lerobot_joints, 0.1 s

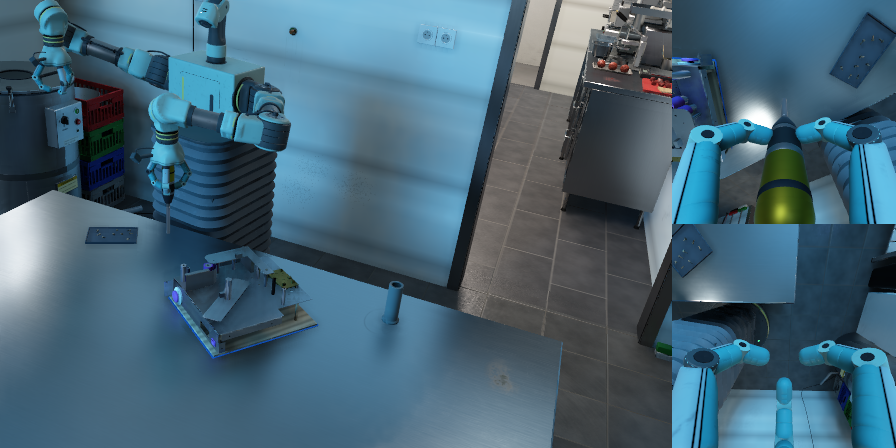R joints 119 70 -87 117 -125 146 -78, 356 -370 349, 0 0 -100, -34 -94 0, 36, tips 0 -26 133, 23 13 133, -22 13 133. L joints 96 42 -86 105 -123 120 -60, 478 204 226, -2 0 -100, 11 -99 0, 28, tips 0 23 132, 18 -11 132, -20 -9 132. Torso joints 332. Base. Camera 1734 1353 1025, -80 -39 -46, -49 86 11
{"right_j1.pos": 119.3, "right_j2.pos": 70.3, "right_j3.pos": -87.4, "right_j4.pos": 116.6, "right_j5.pos": -125.0, "right_j6.pos": 146.2, "right_j7.pos": -77.6, "right_grip.pos": 25, "right_thumb_x.pos": 0.0, "right_thumb_y.pos": -26.0, "right_thumb_z.pos": 132.7, "right_index_x.pos": 22.7, "right_index_y.pos": 13.3, "right_index_z.pos": 132.7, "right_middle_x.pos": -22.1, "right_middle_y.pos": 13.0, "right_middle_z.pos": 132.6, "left_j1.pos": 95.9, "left_j2.pos": 42.1, "left_j3.pos": -85.7, "left_j4.pos": 105.3, "left_j5.pos": -123.4, "left_j6.pos": 119.9, "left_j7.pos": -60.3, "left_grip.pos": 20, "left_thumb_x.pos": 0.0, "left_thumb_y.pos": 22.6, "left_thumb_z.pos": 131.9, "left_index_x.pos": 17.7, "left_index_y.pos": -11.3, "left_index_z.pos": 131.9, "left_middle_x.pos": -20.4, "left_middle_y.pos": -9.4, "left_middle_z.pos": 131.6, "t1.pos": 332.0, "forward.pos": 0.0, "left.pos": 0.0, "turn_left.pos": 0.0}

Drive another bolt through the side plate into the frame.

{"right_j1.pos": 119.3, "right_j2.pos": 70.4, "right_j3.pos": -87.4, "right_j4.pos": 116.6, "right_j5.pos": -124.9, "right_j6.pos": 146.2, "right_j7.pos": -77.6, "right_grip.pos": 25, "right_thumb_x.pos": 0.0, "right_thumb_y.pos": -25.9, "right_thumb_z.pos": 132.7, "right_index_x.pos": 23.4, "right_index_y.pos": 13.7, "right_index_z.pos": 132.7, "right_middle_x.pos": -22.3, "right_middle_y.pos": 13.2, "right_middle_z.pos": 132.7, "left_j1.pos": 93.2, "left_j2.pos": 34.0, "left_j3.pos": -84.9, "left_j4.pos": 105.7, "left_j5.pos": -124.4, "left_j6.pos": 117.6, "left_j7.pos": -54.9, "left_grip.pos": 9, "left_thumb_x.pos": 0.0, "left_thumb_y.pos": 7.2, "left_thumb_z.pos": 121.3, "left_index_x.pos": -4.1, "left_index_y.pos": 0.8, "left_index_z.pos": 112.9, "left_middle_x.pos": 1.8, "left_middle_y.pos": 2.5, "left_middle_z.pos": 113.7, "t1.pos": 332.0, "forward.pos": 0.0, "left.pos": 0.0, "turn_left.pos": 0.0}
